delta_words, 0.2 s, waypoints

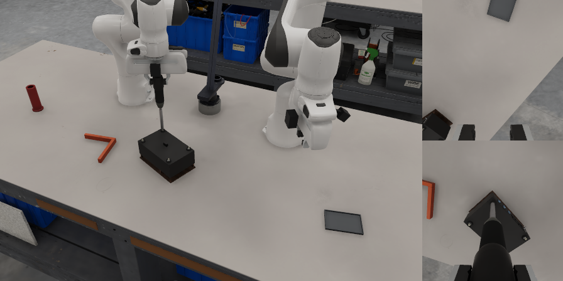R -178 639 1122, 0 100 0, 100 0 3, 38. L 246 606 772, 0 100 0, 12 0 -99, 32. Camera 1697, 0 63 78, 100 -1 0

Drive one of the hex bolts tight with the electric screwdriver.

R right 2 down 1 near 1 tipaway 0 close 37 L right 0
